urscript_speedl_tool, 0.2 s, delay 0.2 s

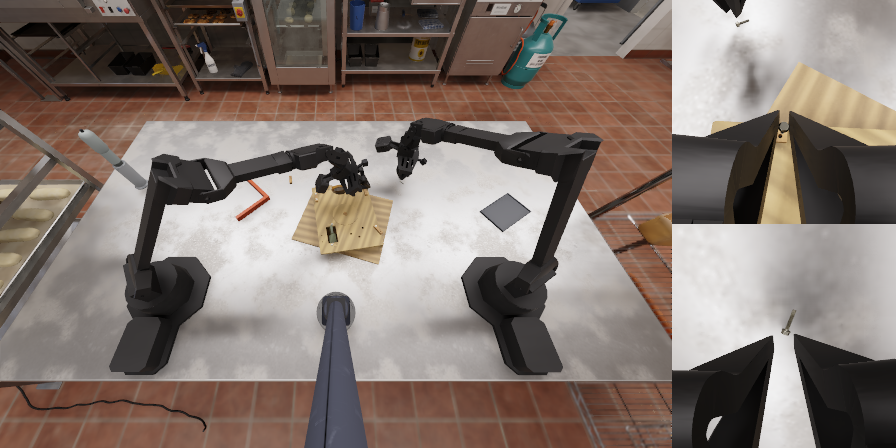R 238 619 561, 0 100 0, -29 0 -96, 13. L 100 569 472, 64 77 8, 16 -2 -99, 6. Head 0 60. Camera 1412, 0 87 50, 100 0 0

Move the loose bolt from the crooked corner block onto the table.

speedl(in_tool([-0.002, -0.001, -0.005, 0.01, -0.01, 0.00]), a=5) # right
rq_move(205) # right
speedl(in_tool([-0.004, 0.000, 0.003, 0.00, 0.00, 0.00]), a=5) # left
rq_move(255) # left
set_head([0.00, 0.00])
